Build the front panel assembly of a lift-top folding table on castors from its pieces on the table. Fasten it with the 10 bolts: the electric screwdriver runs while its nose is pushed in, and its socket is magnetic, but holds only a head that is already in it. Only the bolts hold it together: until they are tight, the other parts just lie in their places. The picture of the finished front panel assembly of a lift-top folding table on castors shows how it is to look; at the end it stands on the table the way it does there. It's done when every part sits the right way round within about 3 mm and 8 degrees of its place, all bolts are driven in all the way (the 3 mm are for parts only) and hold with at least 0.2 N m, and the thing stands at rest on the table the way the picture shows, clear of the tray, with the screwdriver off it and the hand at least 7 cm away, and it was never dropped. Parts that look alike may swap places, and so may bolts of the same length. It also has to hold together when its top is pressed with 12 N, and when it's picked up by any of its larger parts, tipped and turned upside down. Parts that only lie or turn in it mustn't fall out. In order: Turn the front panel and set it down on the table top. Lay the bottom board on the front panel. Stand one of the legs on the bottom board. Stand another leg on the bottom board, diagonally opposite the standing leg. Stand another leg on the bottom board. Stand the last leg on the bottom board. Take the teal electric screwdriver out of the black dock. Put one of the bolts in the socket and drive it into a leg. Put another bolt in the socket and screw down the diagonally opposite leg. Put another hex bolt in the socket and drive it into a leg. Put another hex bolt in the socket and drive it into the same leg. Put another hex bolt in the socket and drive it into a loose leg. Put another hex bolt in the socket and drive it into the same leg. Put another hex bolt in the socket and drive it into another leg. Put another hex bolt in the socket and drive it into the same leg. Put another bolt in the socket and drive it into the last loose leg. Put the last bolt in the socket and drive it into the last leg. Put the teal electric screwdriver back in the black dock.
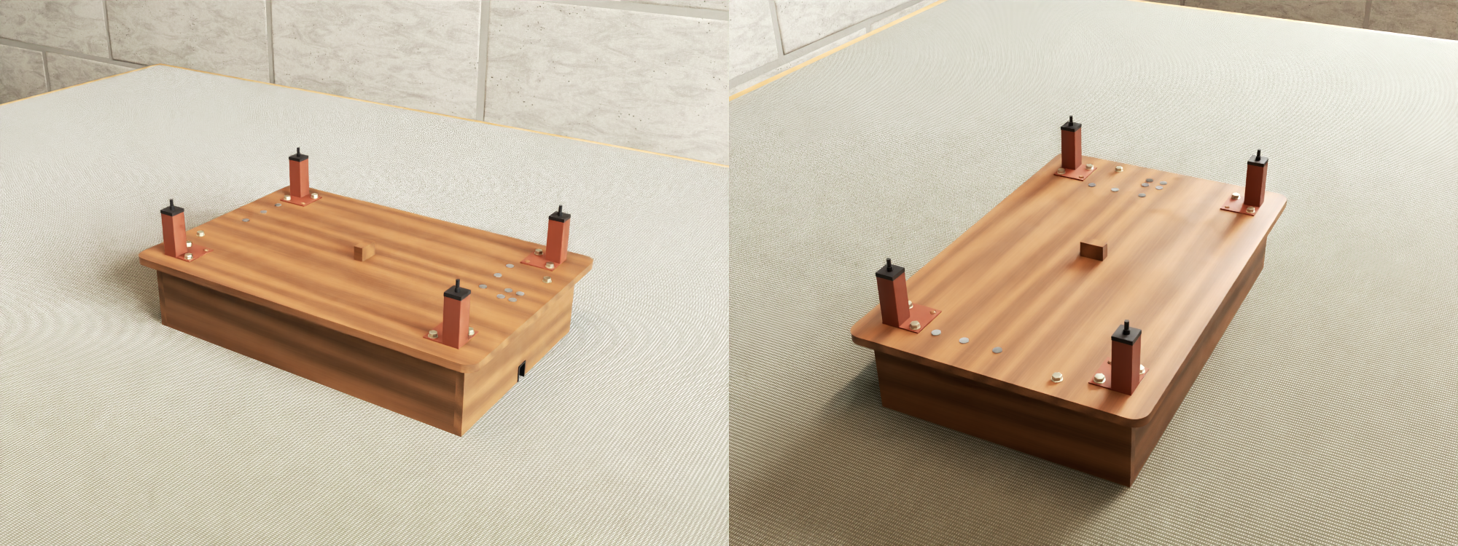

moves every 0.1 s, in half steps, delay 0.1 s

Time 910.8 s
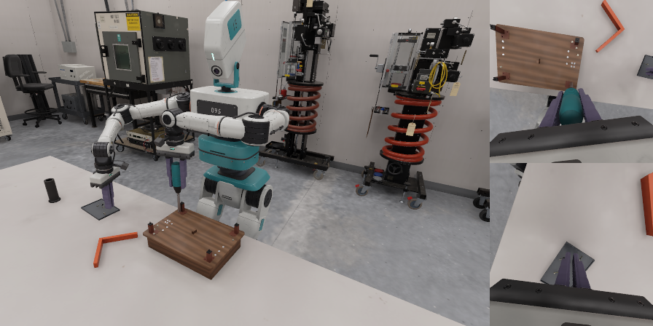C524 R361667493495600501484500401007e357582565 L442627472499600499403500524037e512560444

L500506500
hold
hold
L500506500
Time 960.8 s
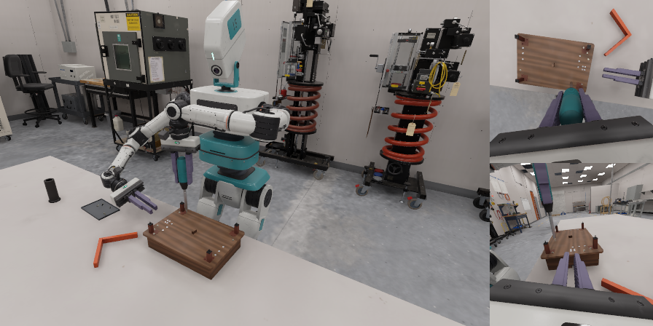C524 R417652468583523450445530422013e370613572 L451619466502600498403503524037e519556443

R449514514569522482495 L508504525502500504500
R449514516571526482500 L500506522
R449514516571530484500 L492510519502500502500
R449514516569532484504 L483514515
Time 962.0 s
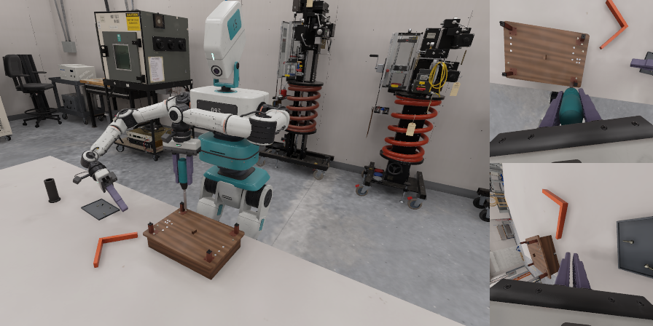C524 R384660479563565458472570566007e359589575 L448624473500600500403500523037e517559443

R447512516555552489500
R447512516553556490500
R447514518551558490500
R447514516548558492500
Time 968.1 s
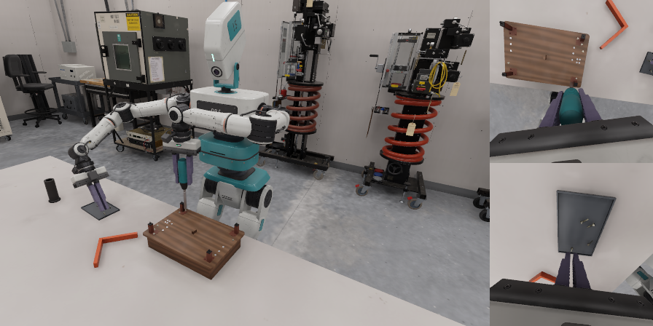C524 R360666486540586470560500580007e357581572 L448624473500600500403500523037e517558443

R504516496 L498504500
R502514498 L500502500
R502510500
R502508500
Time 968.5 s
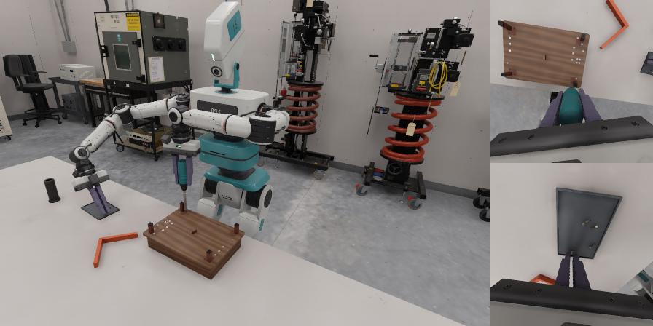C524 R360670485541586470559500581007e357583570 L448625473500600500403500523037e517559443

hold
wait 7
R500500500
L500502502
R502500498 L502502504
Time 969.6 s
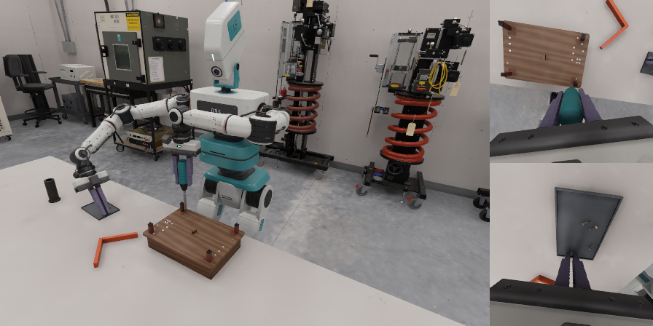C524 R361670485540586470559500581007e357583570 L448625473499600500403500523037e517559443

hold
R502502498 L500500502
hold
hold
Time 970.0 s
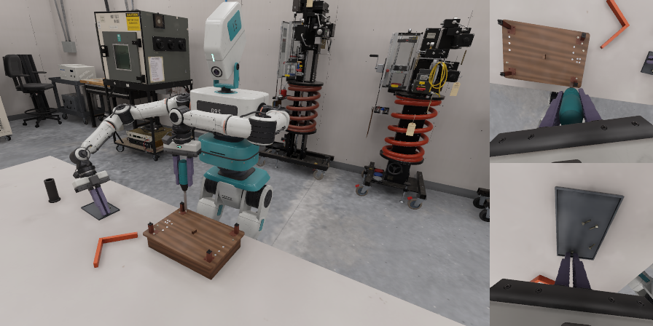C524 R361670485540586470559500581007e357583570 L448625474499600499403500523037e517559443

hold
hold
hold
hold
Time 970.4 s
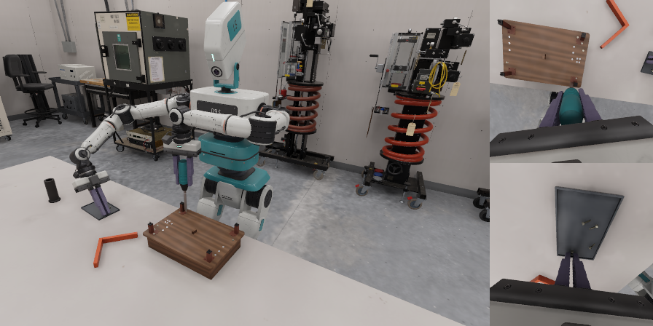C524 R361670485540586470559500581007e357583570 L448625474499600499403500523037e517559443

R500502500500500500497
hold
L500498500
L500500498
L500504496
L500506498
R502502502500500500497 L500506500
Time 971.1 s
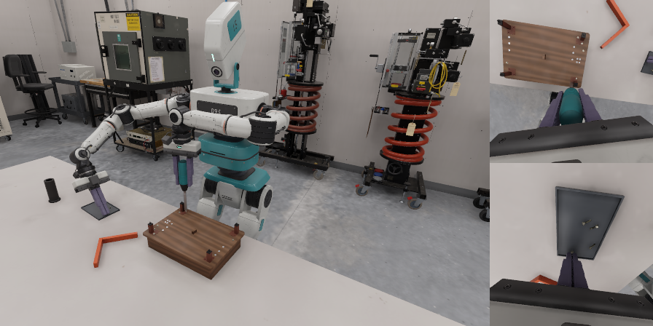C524 R361670485540586470559500581001e357583570 L448626473500600500403500524037e517559443

L500504500
L500504500
R500502500502500500504
hold
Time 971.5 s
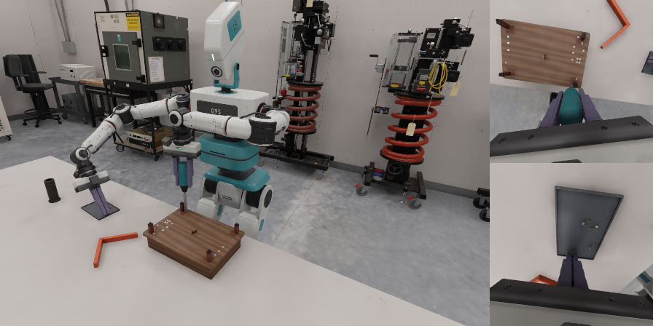C524 R361670485540586470559501580001e357583570 L448627473499600500403500523037e517560443

hold
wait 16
R500498500 L500506500
R498492502 L500510498
R491488509
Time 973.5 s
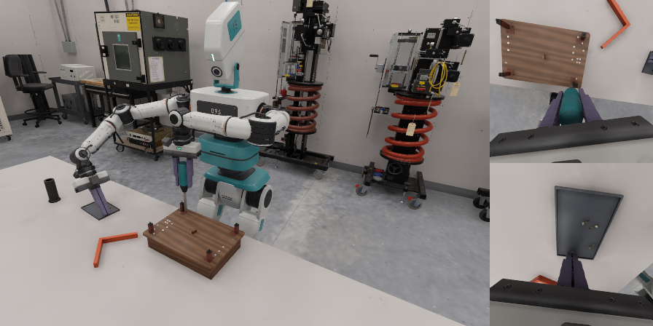C524 R361670485540587471559500580002e357583570 L448627473500600500403500523037e517560443

R483488515
R483498515 L500506500
R489510511
R495514506
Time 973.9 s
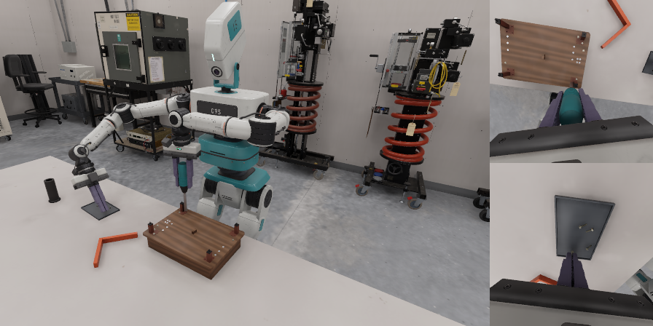C524 R358668488540587470559500581002e357582572 L448627473500600500403500523037e517560443

R498508500
hold
R500502500
hold
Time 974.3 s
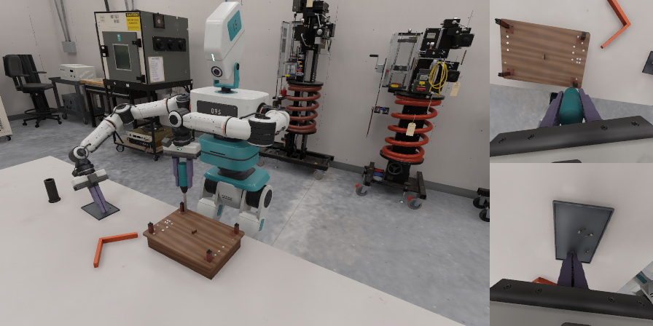C524 R358670488540587470559500580002e357583572 L448627473500600500403500523037e517560443

hold
hold
hold
R500500500500500500515
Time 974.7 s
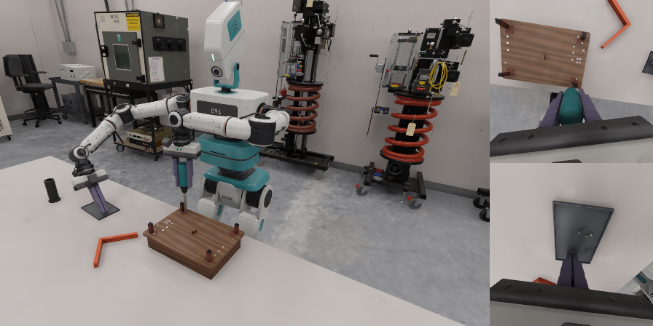C524 R358670489540587470559500580002e357583572 L448627473500600500403500523037e517560443

R500500500500500500505 L500508500
hold
hold
hold
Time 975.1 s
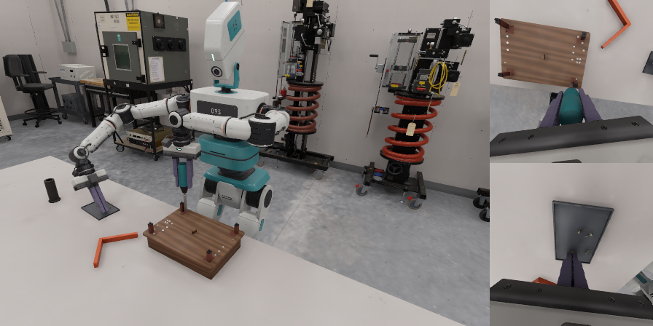C524 R358670489540587470559500580002e357583572 L448628473500600500403500523037e517560443

hold
hold
hold
hold
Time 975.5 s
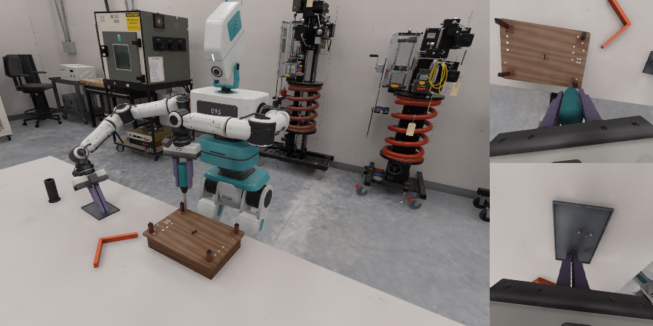C524 R358670489540587470559500580004e357583572 L448628473500600500403500523037e517560443

hold
hold
hold
hold
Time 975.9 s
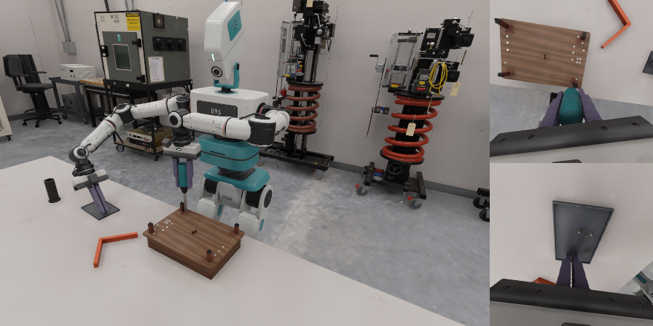C524 R358670489540587470559500580004e357583572 L448628473500600500403500523037e517560443

hold
R500502500502500502500e500492496 L500506500
R500500500504500506500
R500502500509500513500 L500508500
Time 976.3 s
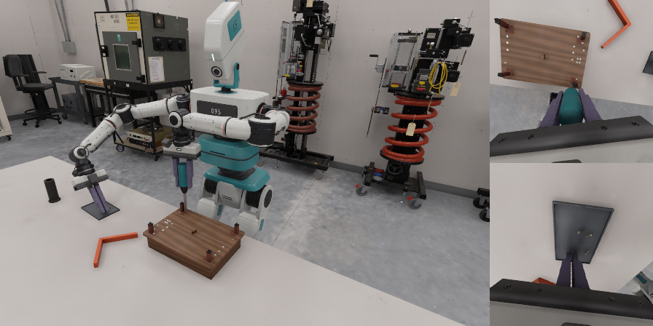C524 R358670489540587471559500580004e357582572 L448628473500600500403500523037e517560443

R500504500520500526500
R500506500527500536500 L500508500
R496506502529500540500
R494506504527500536500
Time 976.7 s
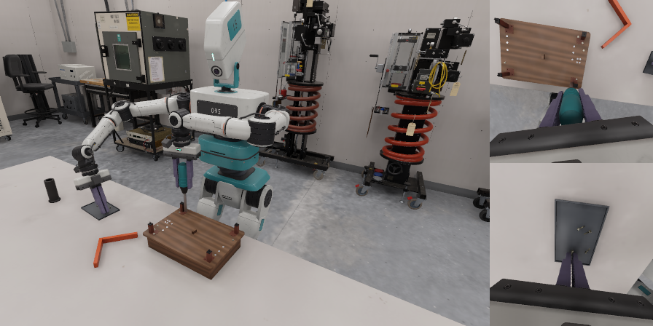C524 R358671489523596483559500580004e357578568 L448628473500600500403500523037e517560443

R494504502516500523500
R498504500507500511500
hold
hold
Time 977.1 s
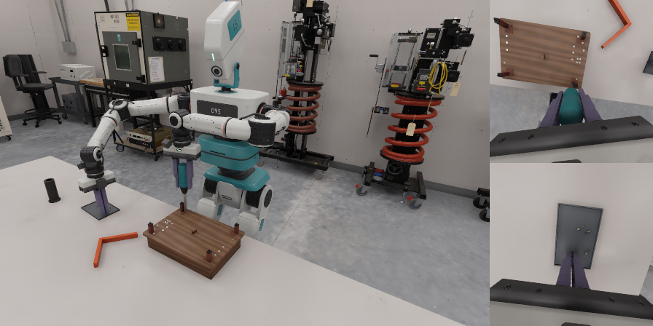C524 R357672489504600496560500580004e357575561 L448628473500600500403500523037e517560443

hold
hold
hold
L500506498
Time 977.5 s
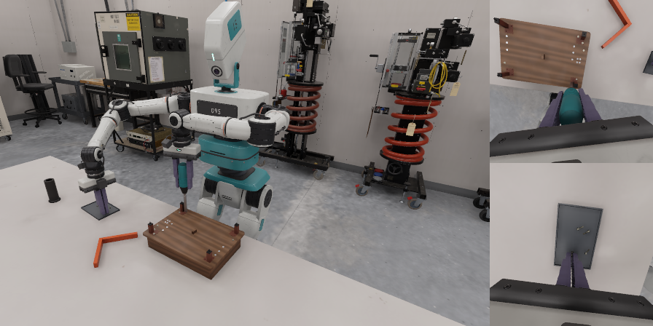C524 R357672489504600496560500580003e357575561 L448628473500600500403500523037e517560443

R500502500500500500497
L500508498
L500510500
hold
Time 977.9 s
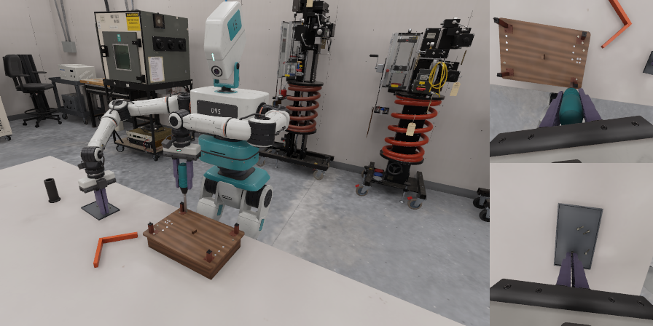C524 R357672489504600497559500580002e357575561 L448628473500600500403500523037e517561443

hold
hold
R500502500500500500504
hold
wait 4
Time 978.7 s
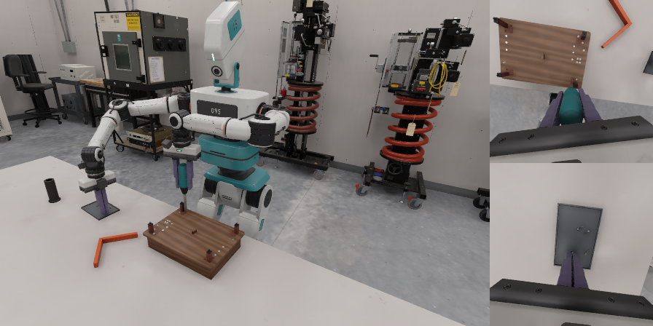C524 R357672489504600496559501580002e357575561 L448629473500600500403500523037e517561443

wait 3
R500500500
R502494500500496498500
R510486495498488496500
R519480490493474491500
R531480487487458487500
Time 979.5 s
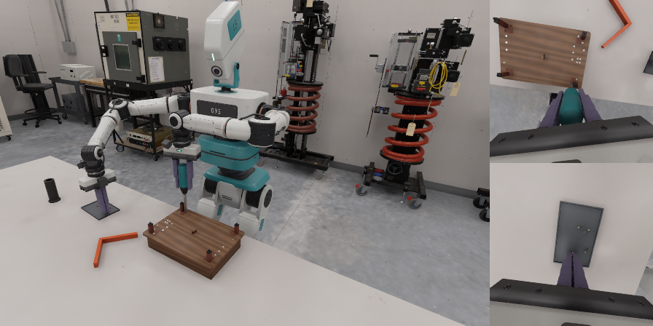C524 R359669488508600495551501586002e357575562 L448629473500600500403500523037e517561443

R541484485481444484500
R549488482474436482500
R551492480471434484500
R551492480467434485500
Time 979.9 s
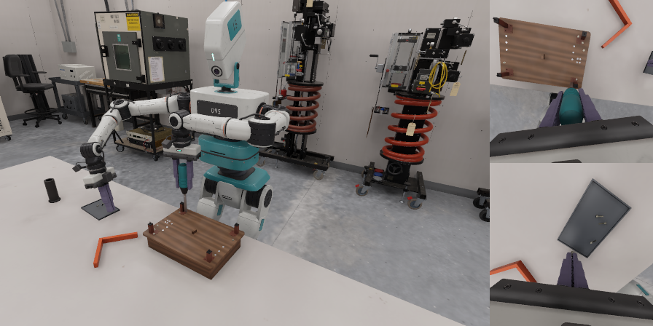C524 R369666485524596484508514599002e357577566 L448629473500600500403500523037e517561443

R553490482465436487500
R551488482463436489500e501510510
R553488480459438491500
R553488480455440492500
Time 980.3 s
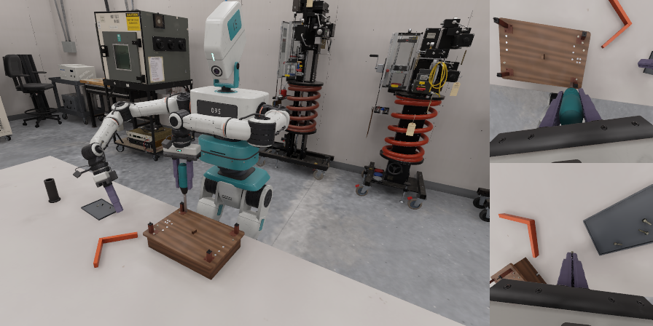C524 R379664481540588476469538587002e357579568 L448629473500600500403500523037e517561443

R553488482453442494500
R551486482450444496500
R551484482448446496500
R549484482446450498500
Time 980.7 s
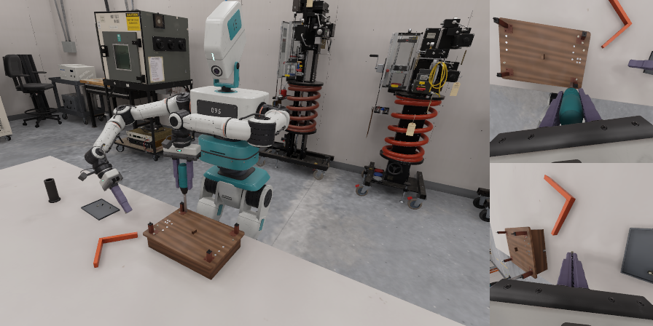C524 R392660477558574465439567542002e358586571 L448629473500600500403500523037e517561443

R547486482444452499500
R547486484440454501500
R549486482438458503500
R549486482436460503500
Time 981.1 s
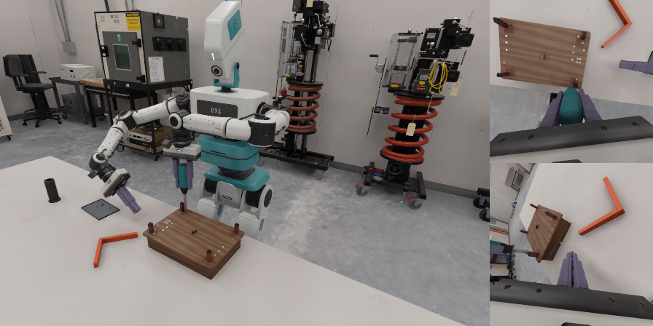C524 R401658474569560459433574494002e359591572 L448629473500600500403500523037e517561443

R547486484434464503500
R547486486432468506500
R547484486430470508500
R547484486430474508500
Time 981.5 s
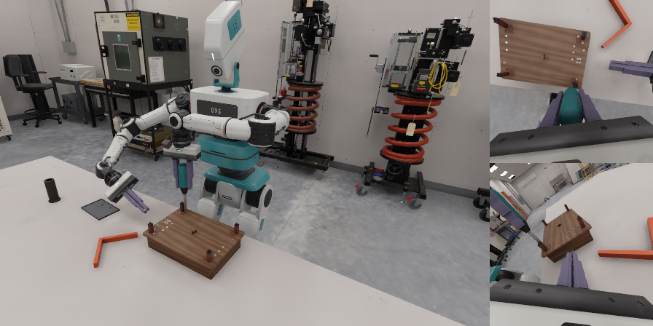C524 R411654470579540453438554443002e363600572 L448629473500600500403500523037e517561443

R547484484430478508500
R549486480432482508500
R552488478442486505500
R562492473458492503500e528534476
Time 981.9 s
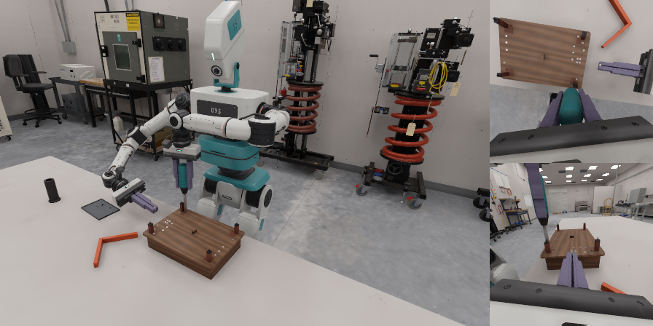C524 R422651466585520451448514416002e369611571 L448629473500600500403500523037e517561443

R569496464478496504500
R571500460492500503500
R569504462498500500500
R559508465
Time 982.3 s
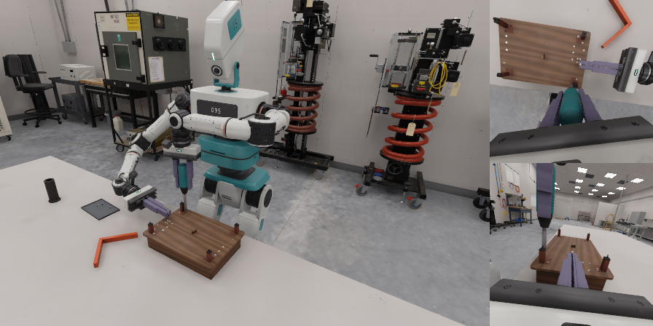C524 R439651458586514451450500413002e376619562 L448629473500600500403500523037e517560443

R544512470
R531514481
R519514490
R510518495
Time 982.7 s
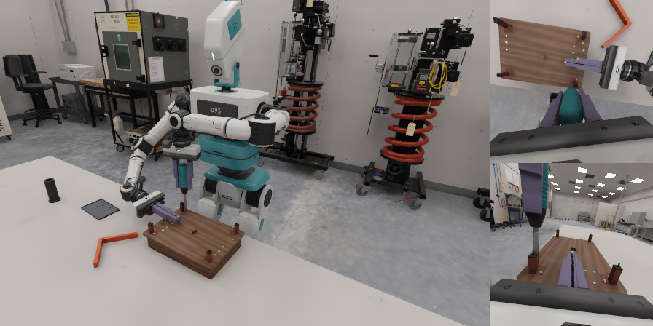C524 R446653453586514451450500413002e380621558 L448629473500600500403500523037e517560443

R502520498
R500518498
R500522500
R500524500
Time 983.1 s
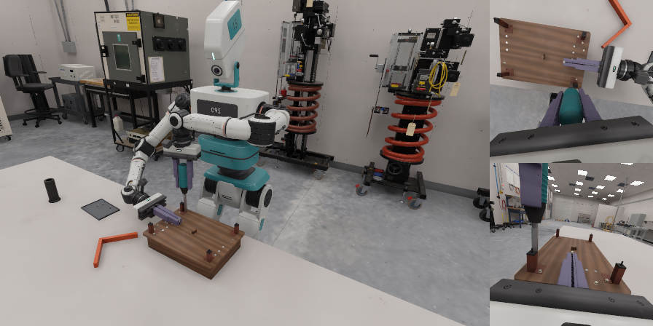C524 R447654453586512451450500413002e382623557 L448629473500600499403500523037e517560443

hold
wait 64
L500506498
L500504498
L500498498
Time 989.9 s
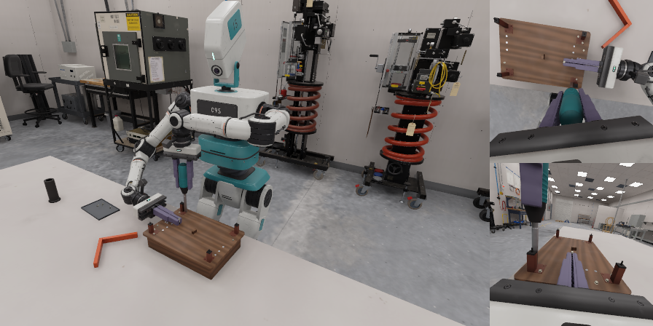C524 R447654453586511450450500413002e382623557 L448629473500600499403500523037e517560443

L502488498
L506478496
L513462491
L517458485
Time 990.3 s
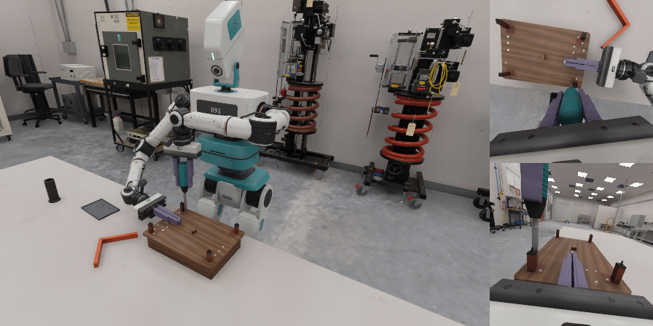C524 R447654453586511451450500413002e382623557 L449626473499600500403499523037e518559443

L512462469
L504468454
L489478439
L480490433
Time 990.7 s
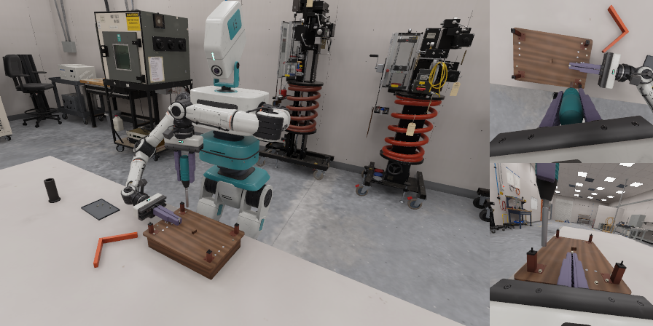C524 R447654453586511450450500413002e382623557 L451618467499600500403500524037e522556442

L482504447
L485512465
L491512483
L497510492
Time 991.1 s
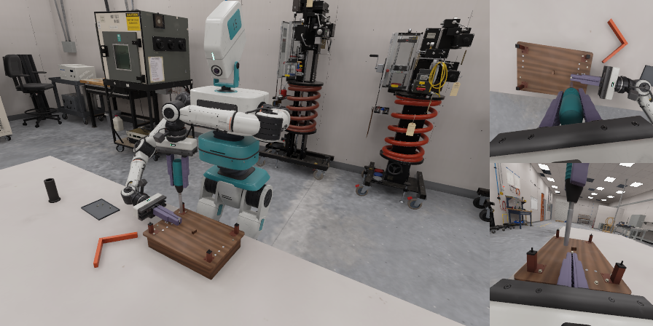C524 R447654453586511451450500413002e382623557 L447618456500600500403500523037e521557442

hold
hold
hold
hold
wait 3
